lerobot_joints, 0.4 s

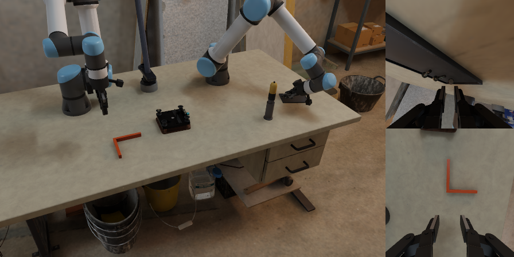R joints -6 -15 125 110 90 -96, 431 -326 961, 0 0 -100, 100 0 0, 40. L joints -41 34 97 83 112 -4, 420 673 799, -77 -16 -62, 36 -91 -21, 17. Camera 1672 -469 1715, -74 33 -59, 40 91 1
{"right_j1.pos": -6.3, "right_j2.pos": -15.1, "right_j3.pos": 124.8, "right_j4.pos": 109.7, "right_j5.pos": 90.1, "right_j6.pos": -96.4, "right_grip.pos": 47, "left_j1.pos": -40.8, "left_j2.pos": 33.9, "left_j3.pos": 96.5, "left_j4.pos": 83.2, "left_j5.pos": 112.5, "left_j6.pos": -3.6, "left_grip.pos": 20}

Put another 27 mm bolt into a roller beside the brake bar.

{"right_j1.pos": -6.3, "right_j2.pos": -15.1, "right_j3.pos": 124.8, "right_j4.pos": 109.7, "right_j5.pos": 90.1, "right_j6.pos": -96.3, "right_grip.pos": 47, "left_j1.pos": -40.7, "left_j2.pos": 34.4, "left_j3.pos": 96.9, "left_j4.pos": 84.1, "left_j5.pos": 112.3, "left_j6.pos": -3.6, "left_grip.pos": 20}
